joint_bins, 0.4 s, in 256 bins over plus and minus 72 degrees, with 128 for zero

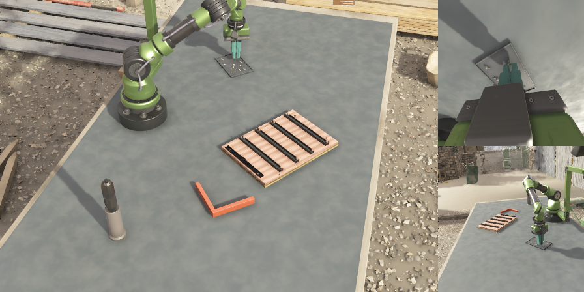R joints -27 57 57 89 -73 75 -37, 217 426 29, 0 -1 -100, 92 39 -1, 6. Camera 716 -1380 1203, -23 71 -66, 96 29 -2

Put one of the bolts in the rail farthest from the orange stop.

134 117 125 128 129 143 106 13
